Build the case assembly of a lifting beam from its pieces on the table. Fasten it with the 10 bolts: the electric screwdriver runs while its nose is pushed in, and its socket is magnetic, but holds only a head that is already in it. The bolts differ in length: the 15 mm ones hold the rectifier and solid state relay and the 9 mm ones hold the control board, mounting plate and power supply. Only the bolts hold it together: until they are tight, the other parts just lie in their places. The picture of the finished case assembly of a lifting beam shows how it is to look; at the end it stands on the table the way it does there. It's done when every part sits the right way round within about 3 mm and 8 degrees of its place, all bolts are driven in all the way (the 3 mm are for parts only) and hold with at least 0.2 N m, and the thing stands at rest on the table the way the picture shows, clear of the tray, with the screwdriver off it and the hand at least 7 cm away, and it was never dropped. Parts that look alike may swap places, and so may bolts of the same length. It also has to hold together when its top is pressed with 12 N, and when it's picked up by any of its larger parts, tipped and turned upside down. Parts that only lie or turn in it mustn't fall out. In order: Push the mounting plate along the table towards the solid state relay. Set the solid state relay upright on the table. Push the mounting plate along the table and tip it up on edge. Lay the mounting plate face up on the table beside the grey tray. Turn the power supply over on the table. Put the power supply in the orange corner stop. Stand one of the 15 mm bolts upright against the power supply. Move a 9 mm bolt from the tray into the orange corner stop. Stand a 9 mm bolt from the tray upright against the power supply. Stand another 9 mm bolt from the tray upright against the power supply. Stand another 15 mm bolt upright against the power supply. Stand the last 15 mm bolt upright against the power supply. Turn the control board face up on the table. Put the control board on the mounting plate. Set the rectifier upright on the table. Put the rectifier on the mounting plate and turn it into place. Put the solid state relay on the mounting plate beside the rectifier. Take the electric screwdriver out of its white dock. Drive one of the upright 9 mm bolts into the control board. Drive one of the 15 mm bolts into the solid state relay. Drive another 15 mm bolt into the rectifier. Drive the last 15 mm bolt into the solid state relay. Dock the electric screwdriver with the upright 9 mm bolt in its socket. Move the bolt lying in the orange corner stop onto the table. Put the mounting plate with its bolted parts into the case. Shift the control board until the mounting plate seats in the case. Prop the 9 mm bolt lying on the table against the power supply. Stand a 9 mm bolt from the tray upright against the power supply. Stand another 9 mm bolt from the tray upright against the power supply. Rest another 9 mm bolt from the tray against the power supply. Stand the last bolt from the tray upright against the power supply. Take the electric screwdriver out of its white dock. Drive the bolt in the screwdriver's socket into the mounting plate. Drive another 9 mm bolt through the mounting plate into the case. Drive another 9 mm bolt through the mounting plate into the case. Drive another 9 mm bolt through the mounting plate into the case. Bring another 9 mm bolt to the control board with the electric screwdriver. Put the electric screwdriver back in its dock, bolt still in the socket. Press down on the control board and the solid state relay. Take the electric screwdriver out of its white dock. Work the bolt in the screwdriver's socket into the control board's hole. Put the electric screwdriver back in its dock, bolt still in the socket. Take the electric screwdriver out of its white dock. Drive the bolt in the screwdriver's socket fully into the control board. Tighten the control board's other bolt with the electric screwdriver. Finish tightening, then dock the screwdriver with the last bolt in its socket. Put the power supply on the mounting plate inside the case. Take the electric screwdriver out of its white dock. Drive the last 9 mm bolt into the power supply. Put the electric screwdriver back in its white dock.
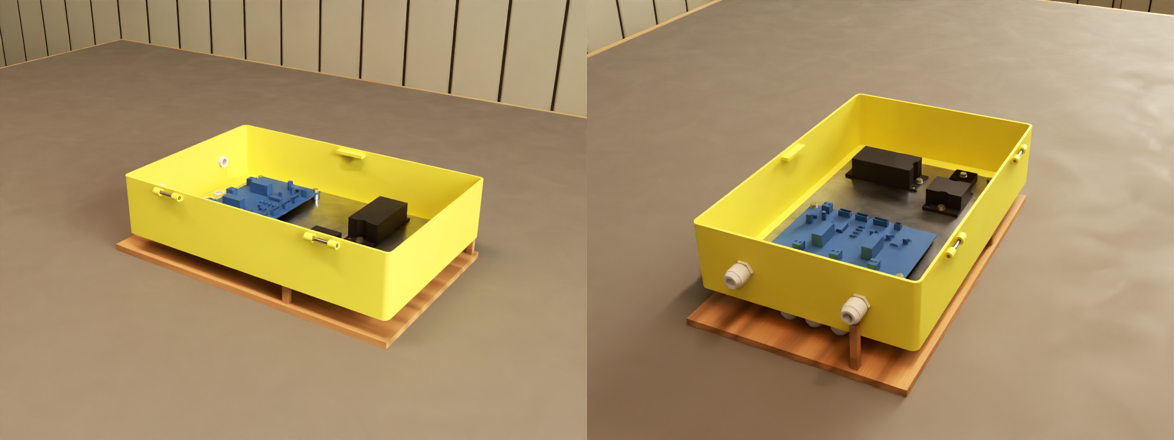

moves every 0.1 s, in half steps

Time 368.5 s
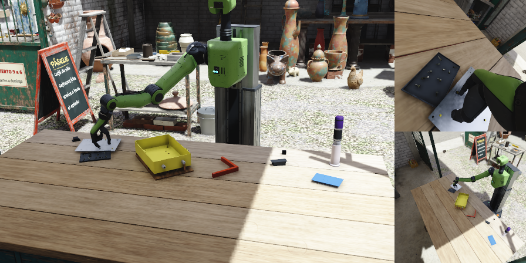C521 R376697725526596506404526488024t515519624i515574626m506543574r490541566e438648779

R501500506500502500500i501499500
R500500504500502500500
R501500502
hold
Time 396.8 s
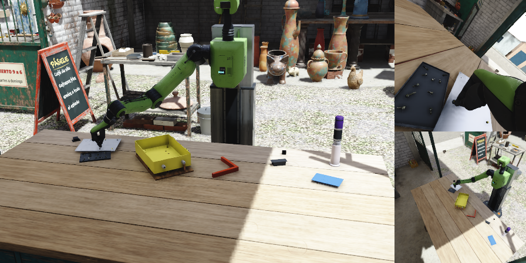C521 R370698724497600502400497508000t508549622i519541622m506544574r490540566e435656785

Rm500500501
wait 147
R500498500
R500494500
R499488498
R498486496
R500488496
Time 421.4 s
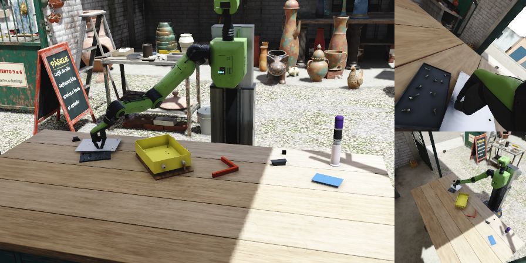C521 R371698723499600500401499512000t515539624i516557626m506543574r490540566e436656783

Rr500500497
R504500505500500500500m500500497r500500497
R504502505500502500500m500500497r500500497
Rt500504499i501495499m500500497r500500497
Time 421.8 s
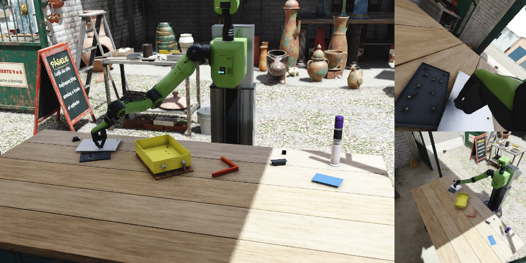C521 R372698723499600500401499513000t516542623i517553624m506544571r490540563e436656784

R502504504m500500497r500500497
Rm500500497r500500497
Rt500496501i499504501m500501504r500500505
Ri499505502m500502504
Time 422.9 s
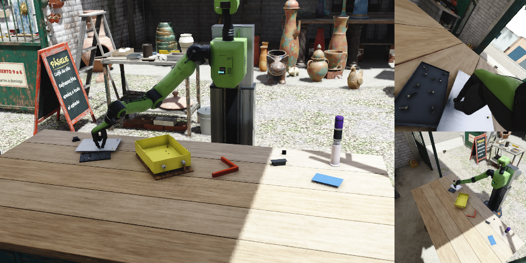C521 R372698724499600500401499513000t515538624i516557626m506544574r490540566e436657785

hold
hold
hold
R500496500i500499500
hold
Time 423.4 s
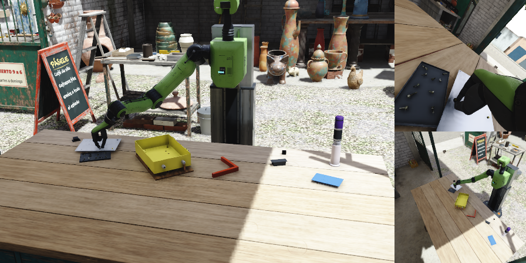C521 R372698724499600500401499513000t515538624i516557625m506544574r490540566e436657785

R500500500
R500502500
Ri500499500
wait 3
Ri500499500
hold
hold
Ri500498500
hold
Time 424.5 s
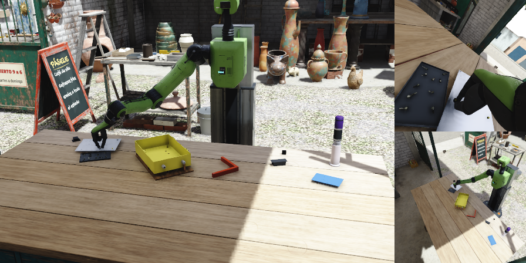C521 R372698724499600500401499513000t515538624i516556626m506544574r490540566e436656785

hold
hold
Ri500499499
hold
hold
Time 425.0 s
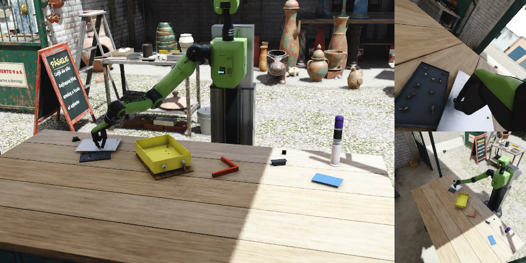C521 R372698724499600500401499513000t515538624i516556626m506544574r490540566e436656785

Ri500499499
hold
hold
hold
hold
Ri500499500
hold
hold
hold
hold
hold
hold
hold
Ri500498500
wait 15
Ri501499499
hold
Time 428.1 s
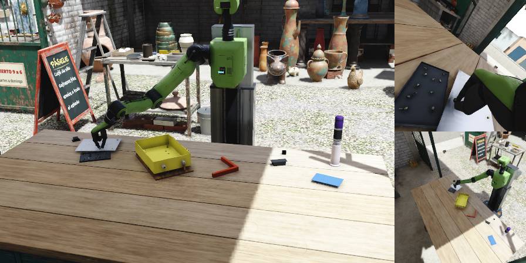C521 R372698724499600500401499513000t515538624i516556625m506544574r490540566e436656785

Ri500499499
hold
hold
hold
hold
hold
hold
hold
hold
Ri500499500
hold
hold
Ri500498500
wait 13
Ri500499499
hold
hold
hold
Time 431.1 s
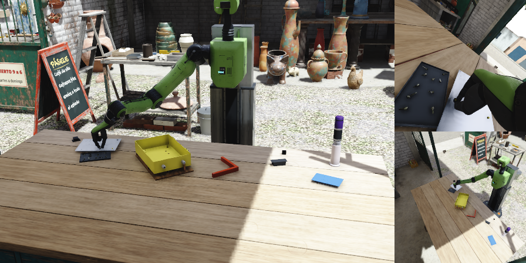C521 R372698724499600500401499513000t515538624i516556625m506544574r490540566e436656785

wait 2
R502496499500500500500
R502492499
R500486500
R500484500
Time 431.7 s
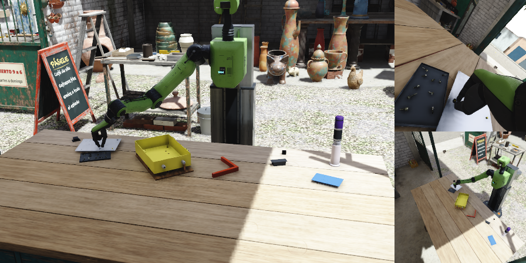C521 R372697724498600500401498513000t515538624i516555625m506544574r490540566e435656785

R500488500500500500500i500501500
Ri500501501
hold
R500500500500500500500
hold
Rt500499500
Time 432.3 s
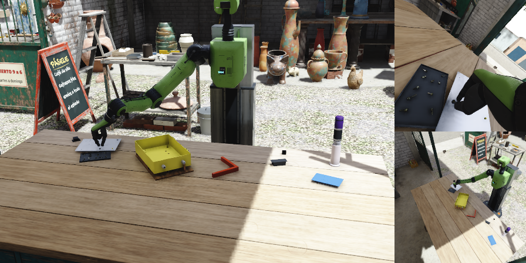C521 R372696724498600501401498513000t515538624i516556626m506544574r490540566e435656785

R500498500t500491500i499508499
hold
Ri499507500
R500500500
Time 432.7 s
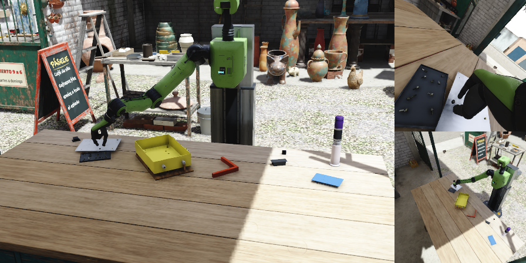C521 R372696724498600501401498513010t515529624i515564626m506544574r490540566e435656785

hold
hold
Rt500492500i500509500
Rt500490500i500510500
hold
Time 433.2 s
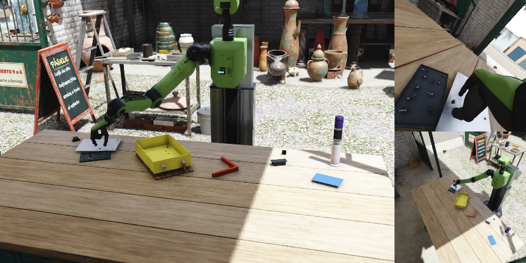C521 R372696724498600501401498513021t515522624i515572626m506544574r490540566e435656785

hold
hold
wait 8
R499500498499506498500
R496500495497512495500
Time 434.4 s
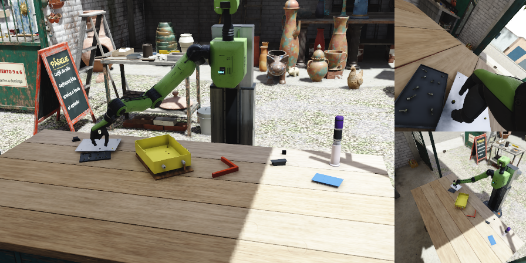C521 R372696724499600500401499515024t515519624i515574626m506544574r490540566e435656784

R494498492496518491500
R496498491495522489500
R497498488494526487500
R498498487494526487500
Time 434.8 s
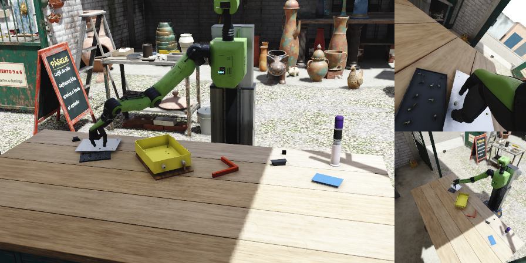C521 R371695721506600496405507529024t515519624i515574626m506544574r490540566e435652777

R502496486494526487500
R505494487494526487500
R507494488496524486500
R508494489497520488500
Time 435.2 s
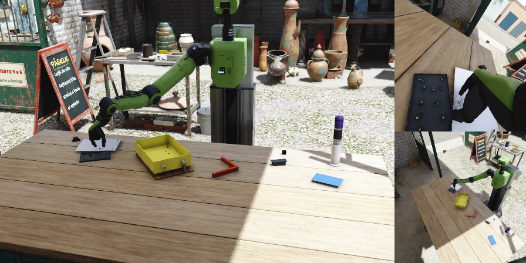C521 R372694718515598490413517546024t515519624i515574626m506544574r490540566e435646769

R509494491498516490500
R507496492498514492500
hold
R504498498
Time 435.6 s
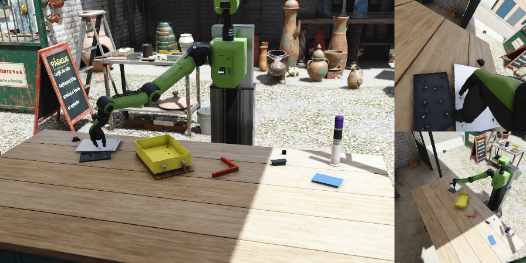C521 R373694717519597487419523554024t515519624i515574626m506544574r490540566e435642765

R502498499
hold
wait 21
R500500500500502500500
R499502503500504500500
